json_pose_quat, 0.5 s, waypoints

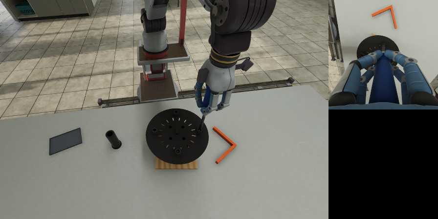R 963 109 325, 1 -3 -100, 98 21 1, 3, tips 19 -9 146, 18 10 146, -18 10 146, -18 -9 146. Base. Camera 1235 -47 672, -62 6 -78, 13 99 -3
{"arm": {"position": [0.963, 0.109, 0.325], "rotation": [0.014, 0.628, 0.778, -0.006], "gripper": 0.003, "thumb": [0.019, -0.009, 0.146], "index": [0.018, 0.010, 0.146], "middle": [-0.018, 0.010, 0.146], "ring": [-0.018, -0.009, 0.146]}, "base": [0.000, 0.000, 0.000]}

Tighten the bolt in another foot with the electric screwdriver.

{"arm": {"position": [0.962, 0.110, 0.318], "rotation": [0.020, 0.628, 0.778, -0.004], "gripper": 0.000, "thumb": [0.016, 0.007, 0.138], "index": [0.025, -0.017, 0.130], "middle": [-0.011, -0.015, 0.132], "ring": [-0.011, 0.014, 0.132]}}
